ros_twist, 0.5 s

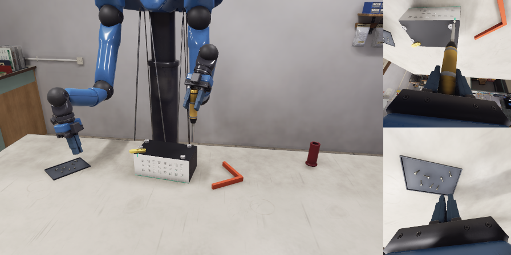R 555 -221 71, 9 24 -97, -96 28 -2, 8. L 515 233 271, 60 -22 -77, 34 94 -1, 34. Base. Camera 1505 341 609, -91 -10 -39, -11 99 1

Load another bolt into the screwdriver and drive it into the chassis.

right_twist: {linear: {x: 0.001, y: -0.026, z: -0.080}, angular: {x: -0.07, y: 0.04, z: 0.21}}
right_gripper: {position: 0.009}
left_twist: {linear: {x: 0.000, y: 0.000, z: 0.000}, angular: {x: 0.00, y: 0.00, z: 0.00}}
left_gripper: {position: 0.024}
cmd_vel: {linear: {x: 0.000, y: 0.000}, angular: {z: 0.000}}
